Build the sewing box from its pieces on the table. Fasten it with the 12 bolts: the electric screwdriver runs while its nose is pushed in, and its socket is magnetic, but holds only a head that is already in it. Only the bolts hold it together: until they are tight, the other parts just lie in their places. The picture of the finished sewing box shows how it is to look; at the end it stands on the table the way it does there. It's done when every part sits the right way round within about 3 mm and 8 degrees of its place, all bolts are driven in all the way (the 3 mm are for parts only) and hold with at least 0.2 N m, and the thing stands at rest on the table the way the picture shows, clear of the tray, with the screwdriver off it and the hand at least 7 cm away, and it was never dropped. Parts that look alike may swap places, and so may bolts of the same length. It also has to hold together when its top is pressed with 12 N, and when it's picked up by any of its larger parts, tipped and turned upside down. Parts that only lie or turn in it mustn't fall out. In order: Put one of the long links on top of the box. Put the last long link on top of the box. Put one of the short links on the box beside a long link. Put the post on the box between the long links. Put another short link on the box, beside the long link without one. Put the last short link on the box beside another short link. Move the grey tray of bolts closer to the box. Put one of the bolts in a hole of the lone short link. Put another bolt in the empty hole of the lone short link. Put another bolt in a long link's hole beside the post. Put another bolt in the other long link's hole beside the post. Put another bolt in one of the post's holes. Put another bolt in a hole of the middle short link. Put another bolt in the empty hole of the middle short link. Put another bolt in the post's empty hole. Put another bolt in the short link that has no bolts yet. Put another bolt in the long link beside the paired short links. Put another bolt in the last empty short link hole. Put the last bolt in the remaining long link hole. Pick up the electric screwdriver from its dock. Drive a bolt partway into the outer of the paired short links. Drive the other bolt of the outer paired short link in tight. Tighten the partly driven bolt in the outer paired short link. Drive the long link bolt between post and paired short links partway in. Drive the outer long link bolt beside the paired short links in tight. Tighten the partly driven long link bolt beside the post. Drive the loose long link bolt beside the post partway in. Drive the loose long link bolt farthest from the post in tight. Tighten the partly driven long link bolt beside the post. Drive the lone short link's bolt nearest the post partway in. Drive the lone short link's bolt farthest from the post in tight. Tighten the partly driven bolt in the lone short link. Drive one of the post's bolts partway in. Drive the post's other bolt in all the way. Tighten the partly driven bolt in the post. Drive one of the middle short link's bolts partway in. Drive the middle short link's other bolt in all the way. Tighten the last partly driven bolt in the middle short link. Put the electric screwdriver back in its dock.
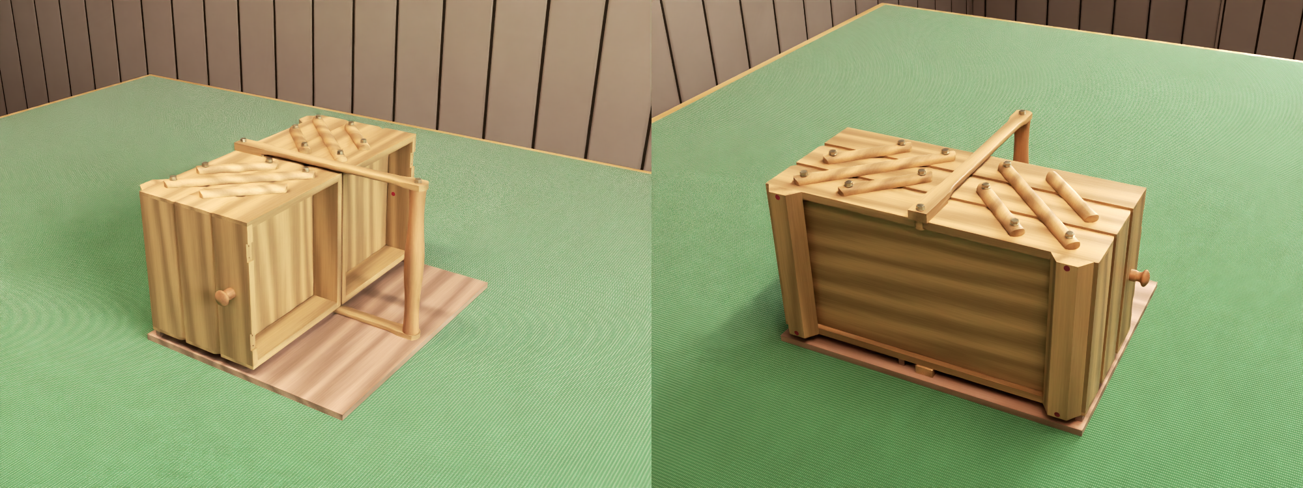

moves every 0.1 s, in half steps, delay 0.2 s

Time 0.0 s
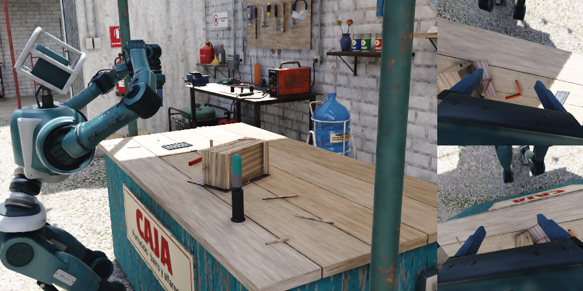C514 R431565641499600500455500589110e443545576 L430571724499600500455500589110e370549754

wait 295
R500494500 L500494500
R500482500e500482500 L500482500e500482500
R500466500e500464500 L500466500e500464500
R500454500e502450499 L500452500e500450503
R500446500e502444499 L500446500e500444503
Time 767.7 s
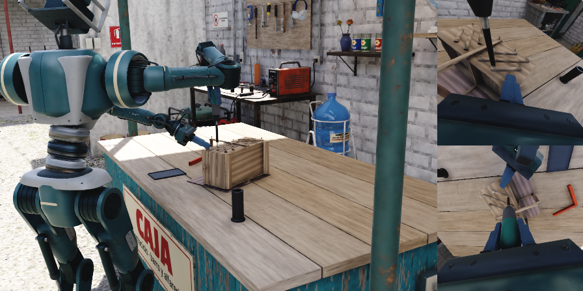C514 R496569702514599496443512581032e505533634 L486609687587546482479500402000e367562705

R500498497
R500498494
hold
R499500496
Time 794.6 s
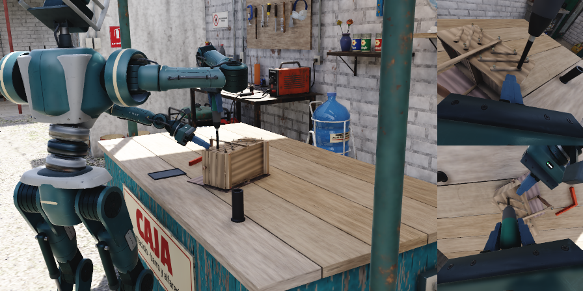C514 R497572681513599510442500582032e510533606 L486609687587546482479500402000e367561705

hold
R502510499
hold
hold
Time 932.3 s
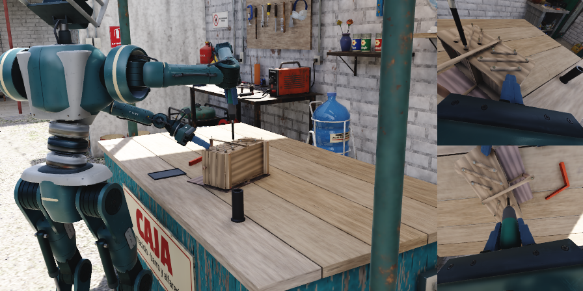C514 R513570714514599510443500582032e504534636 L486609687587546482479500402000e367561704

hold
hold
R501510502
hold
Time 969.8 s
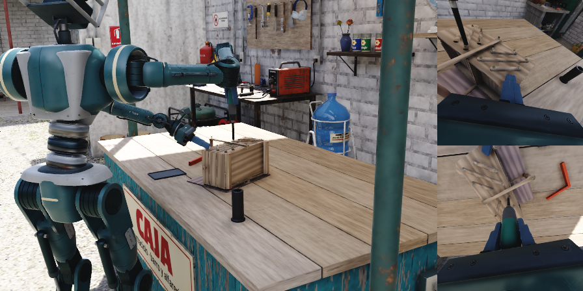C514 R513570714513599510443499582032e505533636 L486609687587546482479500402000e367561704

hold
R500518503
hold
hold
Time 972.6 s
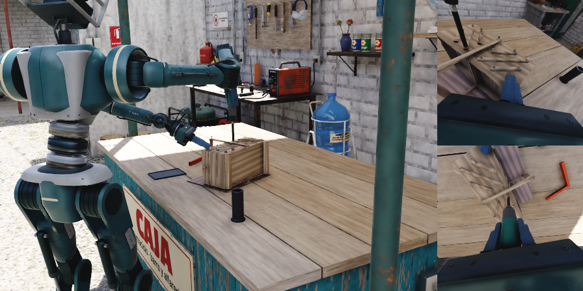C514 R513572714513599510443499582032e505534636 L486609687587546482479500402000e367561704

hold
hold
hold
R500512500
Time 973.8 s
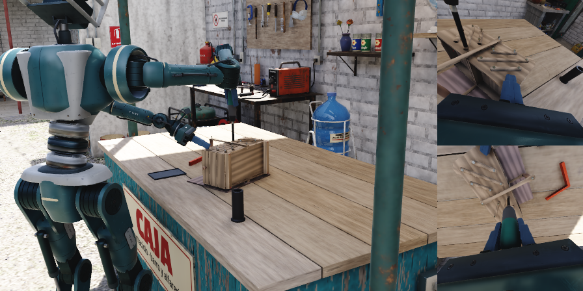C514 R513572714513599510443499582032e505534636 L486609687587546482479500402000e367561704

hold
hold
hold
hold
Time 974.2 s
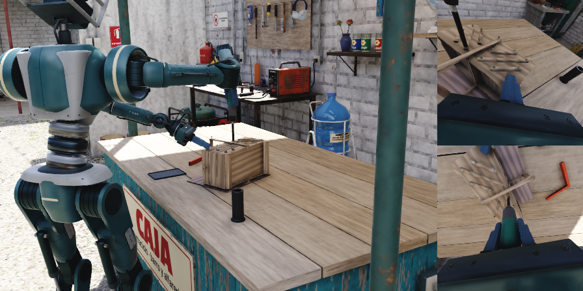C514 R513572714513599510443499582032e505534636 L486609687587546482479500402000e367561704

hold
R500506500
R500498500
R500496500
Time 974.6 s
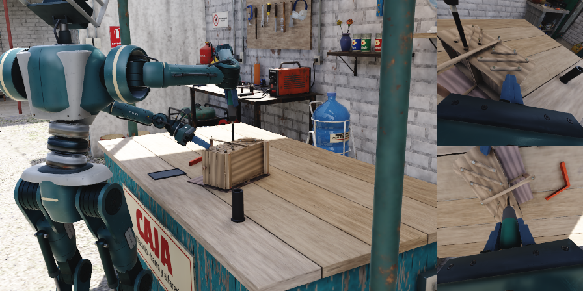C514 R513572714513599510443499582032e505534636 L486609687587546482479500402000e367561704

hold
R500504500
R500510500
R500514500
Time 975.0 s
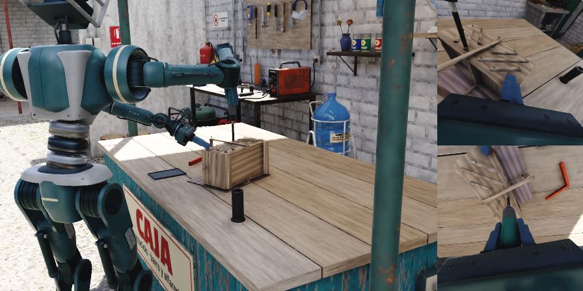C514 R513571714513599510443499582032e505533636 L486609687587546482479500402000e367561704

R500516500
R500514500
hold
R500512500
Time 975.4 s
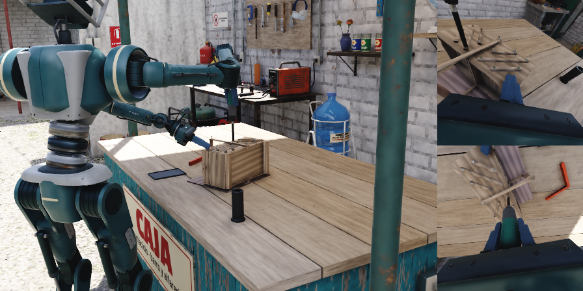C514 R513572714513599510442499582032e505534636 L486609687587546482479500402000e367561704

hold
R500506500
R502496499
R503494500
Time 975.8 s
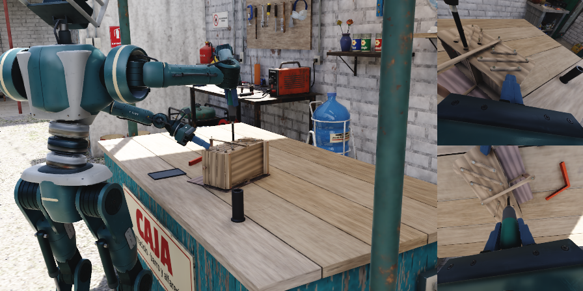C514 R513572714513599510443499582032e505534636 L486609687587546482479500402000e367561704

hold
R500504500
R499508498
R499514498
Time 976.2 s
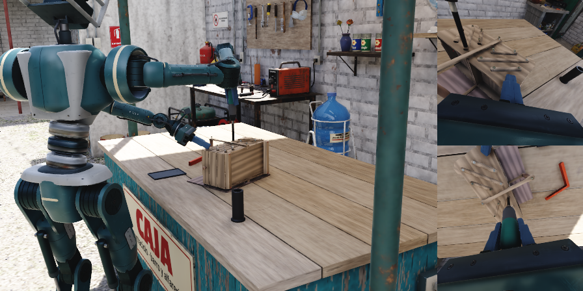C514 R513571714513599510443499582032e505534636 L486609687587546482479500402000e367561704

R500516500
R500516500
hold
hold
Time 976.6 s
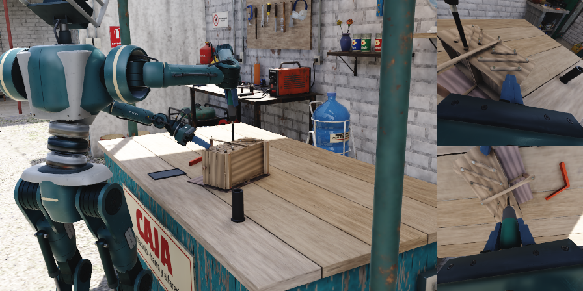C514 R513572714513599510442499582032e505534636 L486609687587546482479500402000e367561704

hold
hold
hold
hold
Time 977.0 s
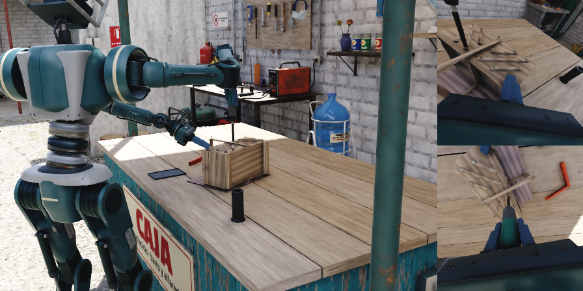C514 R513572714513599510443499582032e505534636 L486609687587546482479500402000e367561704

hold
hold
hold
hold
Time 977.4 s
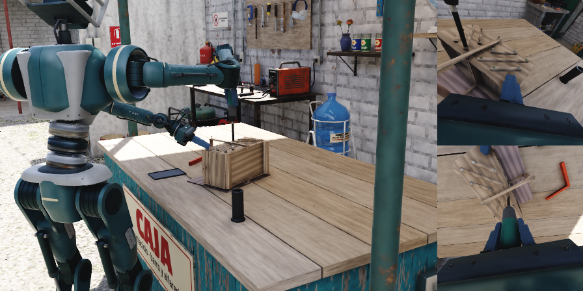C514 R513572714513599510443499582032e505534636 L486609687587546482479500402000e367561704

hold
hold
hold
R501496502
R501466502
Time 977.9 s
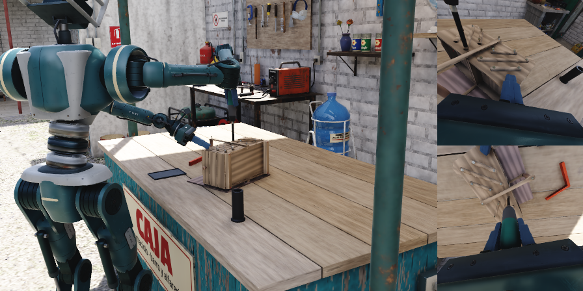C514 R513572714513599510443499582032e505534636 L486609687587546482479500402000e367561704

R504452502
R508454501
R524476500
R552492502
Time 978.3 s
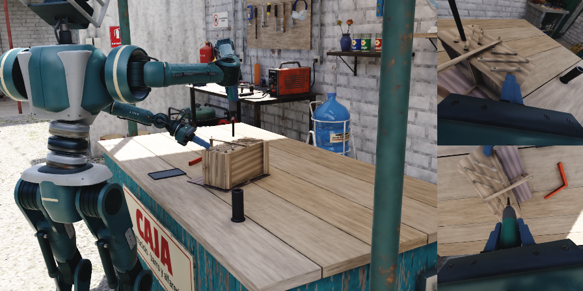C514 R514565714513599509443499582032e504531637 L486609687587546482479500402000e367561704

R576500505
R590504506
R590504506
R586506507
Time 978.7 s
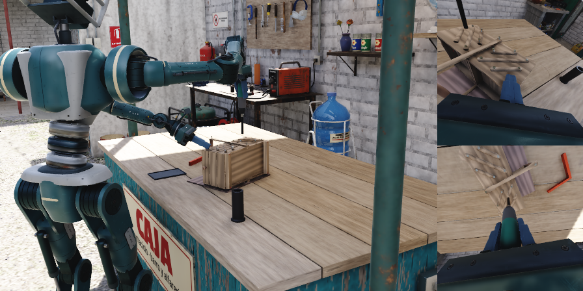C514 R528564715512599509443499582032e503530639 L486609687587546482479500402000e367561704

R572504506
R549504505
R527500503
hold
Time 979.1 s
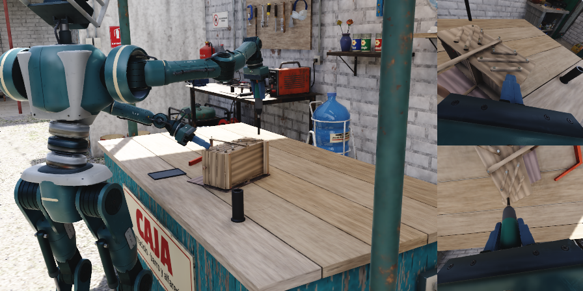C514 R543566716512599510443499582032e500527646 L486609687587546482479500402000e367561704

hold
hold
hold
hold
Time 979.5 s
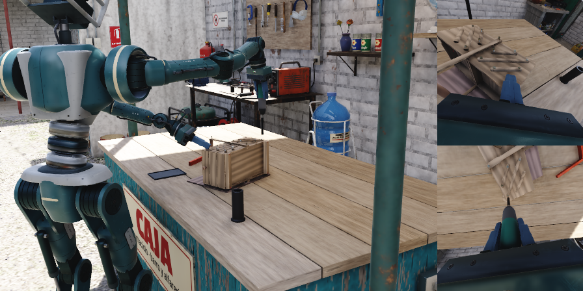C514 R544566716513599510443499582032e500527646 L486609687587546482479500402000e367561704

hold
hold
hold
hold
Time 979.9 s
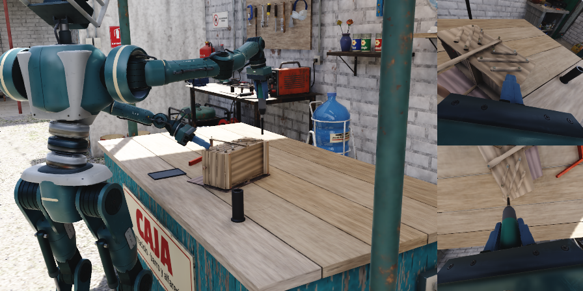C514 R544566716513599510443499582032e500527646 L486609687587546482479500402000e367561704

hold
hold
hold
hold
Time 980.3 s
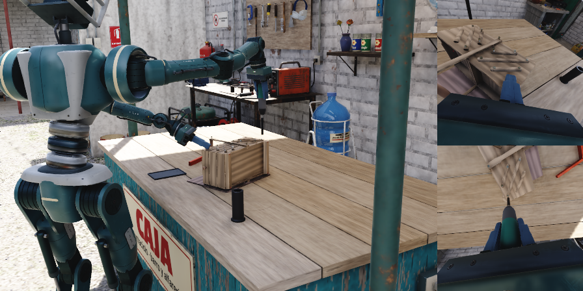C514 R544566716513599510443499582032e500527646 L486609687587546482479500402000e367561704

hold
hold
hold
hold
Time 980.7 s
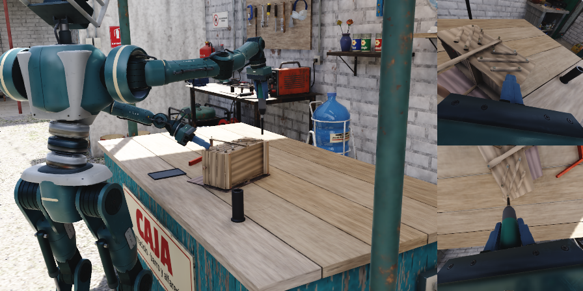C514 R544566716513599510443499582032e500527646 L486609687587546482479500402000e367561704

hold
hold
hold
hold
hold
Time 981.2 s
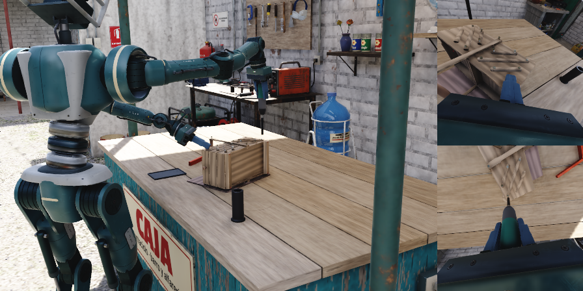C514 R544566716513599510443499582032e500527646 L486609687587546482479500402000e367561704

hold
hold
hold
hold
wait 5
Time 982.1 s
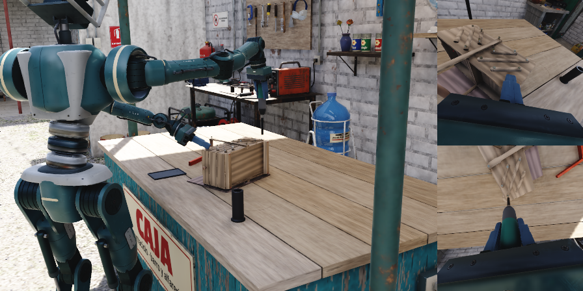C514 R544566716513599510443499582032e500527646 L486609687587546482479500402000e367561704

hold
hold
hold
hold
hold
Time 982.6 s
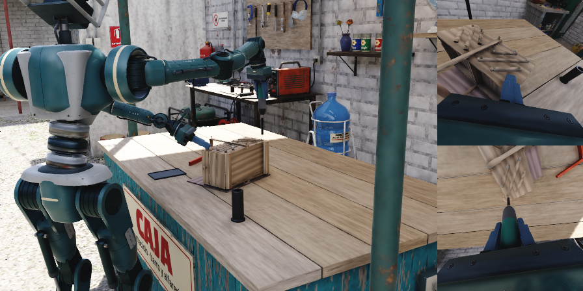C514 R544566716513599510443499582032e500527646 L486609687587546482479500402000e367561704

hold
hold
hold
hold
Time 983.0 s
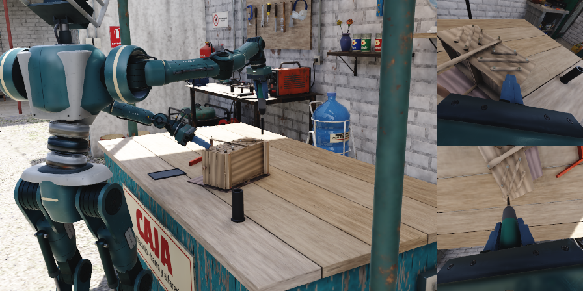C514 R544566716513599510443499582032e500527646 L486609687587546482479500402000e367561704

hold
R499500498
R497508497
R495514494
R495516494
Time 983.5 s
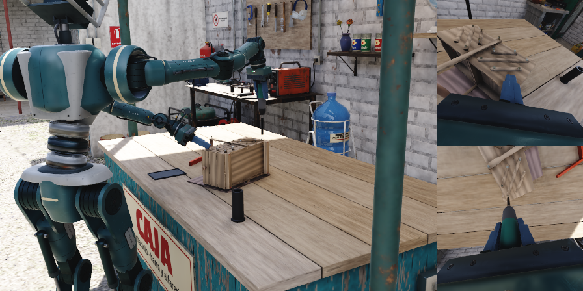C514 R544567716513599510443499582032e500528646 L486609687587546482479500402000e367561704

R496514495
R499510498
R500506500
hold
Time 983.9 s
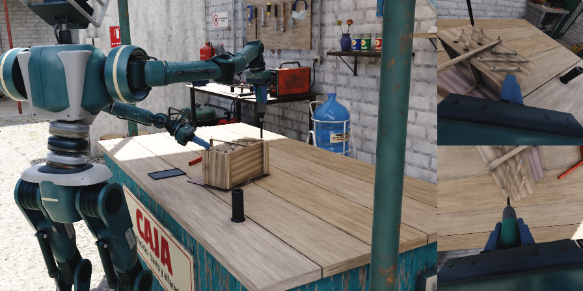C514 R543570715513599510443499582032e501530644 L486609687587546482479500402000e367561704

R500502500
R500504500
R500506500
R500508500
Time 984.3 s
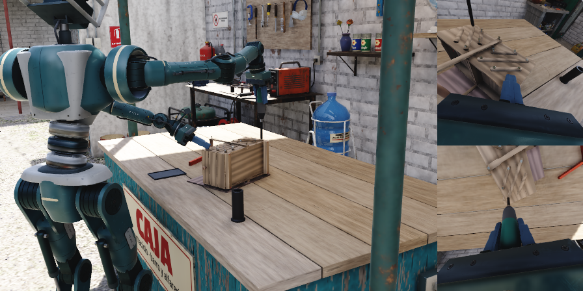C514 R543570715513599510443499582032e501530644 L486609687587546482479500402000e367561704

hold
R500510500
hold
R500512500
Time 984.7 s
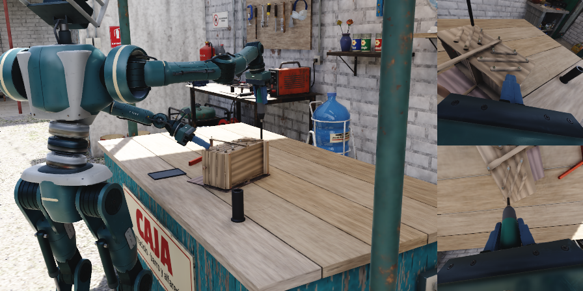C514 R543571715513599510443499582032e501530643 L486609687587546482479500402000e367561704

R501514502
R503516500
R500516500
hold
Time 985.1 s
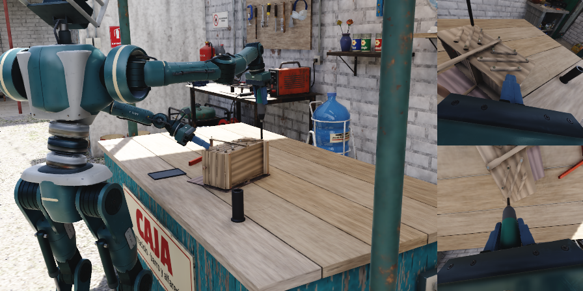C514 R542571715512599510443499582032e501530644 L486609687587546482479500402000e367561704

hold
hold
hold
hold
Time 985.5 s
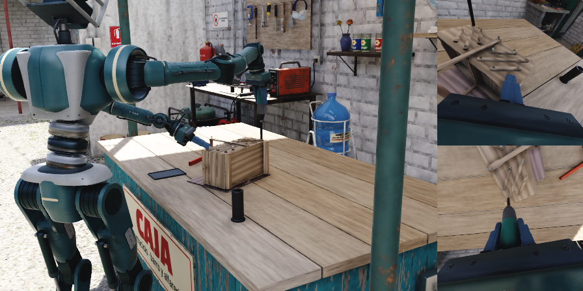C514 R542571715512599510443499582032e501530644 L486609687587546482479500402000e367561704

hold
hold
hold
hold
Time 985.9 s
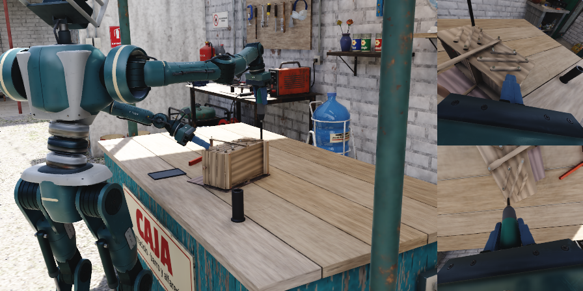C514 R542571715512599510443498582032e501530644 L486609687587546482479500402000e367561704

hold
hold
hold
hold
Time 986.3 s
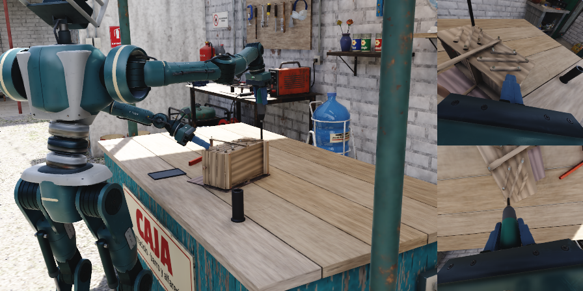C514 R542571715512599510443498582032e501530643 L486609687587546482479500402000e367561704

hold
hold
hold
hold
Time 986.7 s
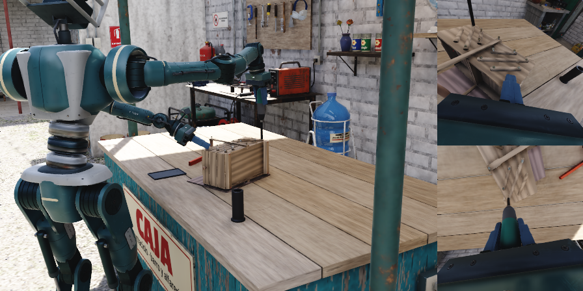C514 R542571715512599510443499582032e501530644 L486609687587546482479500402000e367561704

hold
hold
hold
hold
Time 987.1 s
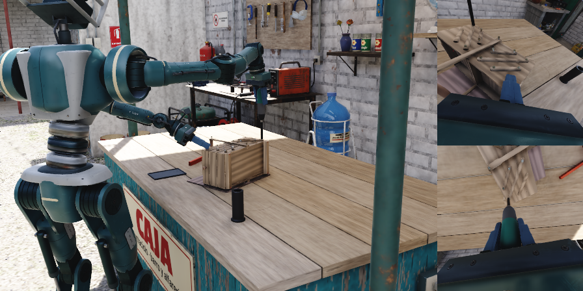C514 R542571715512599510443499582032e501530644 L486609687587546482479500402000e367561704

hold
R497502500
R500474506
R505460503
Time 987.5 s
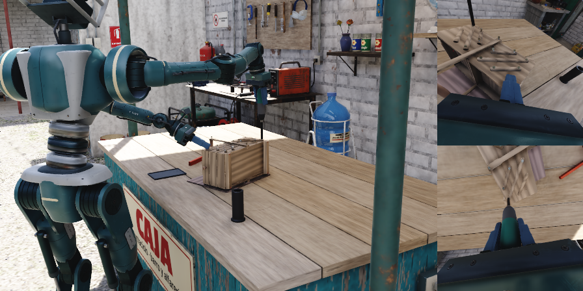C514 R542571715512599510443499582032e501530644 L486609687587546482479500402000e367561704

R504462502
R503482503
R504500505
R504508505
